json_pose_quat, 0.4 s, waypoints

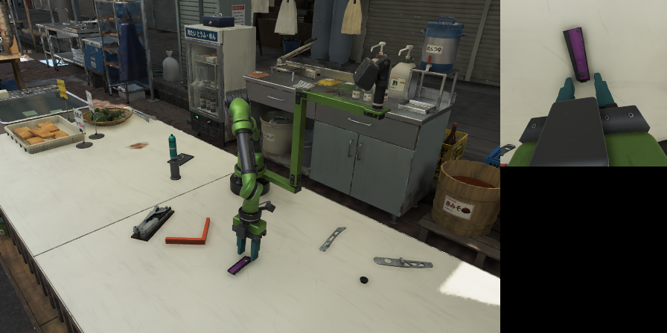R 321 325 27, 7 1 -100, 17 -99 0, 40. Camera 954 982 785, -62 -64 -45, -72 69 1
{"arm": {"position": [0.321, 0.325, 0.027], "rotation": [0.005, -0.996, -0.086, -0.034], "gripper": 0.040}}

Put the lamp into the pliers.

{"arm": {"position": [0.321, 0.325, 0.015]}}
